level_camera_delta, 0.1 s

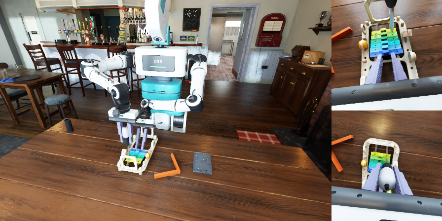R -192 487 644, 0 100 1, -98 0 20, 34. L -147 600 725, -13 77 -63, -98 0 20, 25. Base. Camera 644, 0 45 89, 100 -1 0

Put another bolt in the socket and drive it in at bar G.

R500499500500500500490 L500502500500500500501
